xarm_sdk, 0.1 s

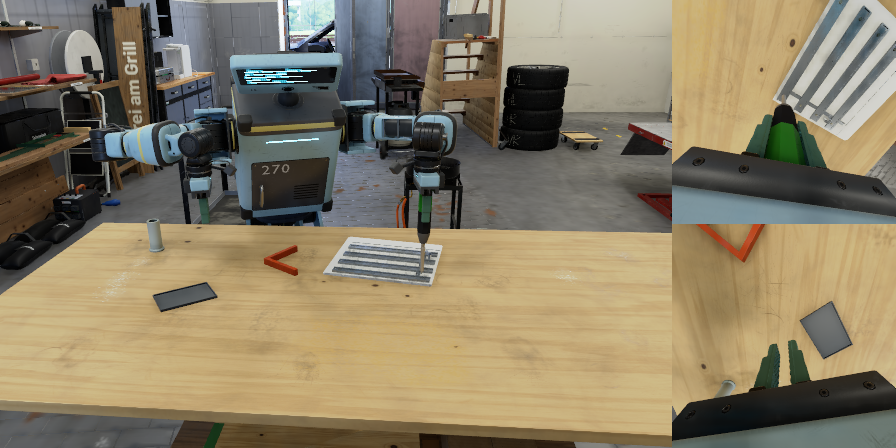R 432 -294 181, 1 2 -100, 100 -9 1, 14. L 633 263 199, 0 -1 -100, -97 23 0, 33. Base. Camera 1881 -287 681, -91 23 -35, 25 97 -2
right.set_servo_cartesian([432.0, -294.2, 181.1, 179.7, -1.1, 85.1])
right.set_gripper_position(106)
left.set_servo_cartesian([632.8, 263.0, 198.5, -179.8, -0.7, -103.0])
left.set_gripper_position(253)
base.move(0.0, 0.0, 0.0)

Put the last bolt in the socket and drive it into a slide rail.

right.set_servo_cartesian([429.2, -298.6, 182.9, 179.9, -0.1, 85.1])
left.set_servo_cartesian([634.0, 266.0, 189.8, -180.0, -0.4, -103.0])
left.set_gripper_position(1)
base.move(-0.1, -0.2, 0.0)
